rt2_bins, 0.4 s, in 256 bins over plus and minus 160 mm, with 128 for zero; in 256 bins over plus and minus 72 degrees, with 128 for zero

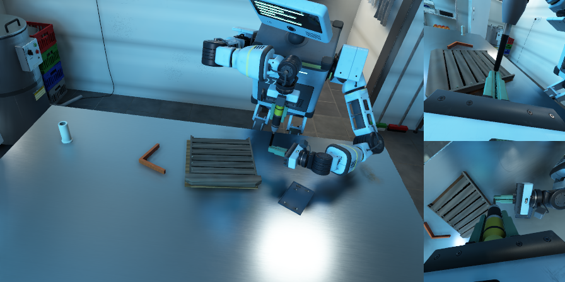R 453 29 271, -1 0 -100, 0 100 0, 32. L 454 38 113, -19 -97 -15, -98 20 0, 2. Base. Camera 1493 109 937, -74 -24 -63, -36 93 7

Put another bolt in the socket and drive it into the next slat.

0 126 129 127 128 128 128 221 128 128 128 128 128 128 249 128 128 128
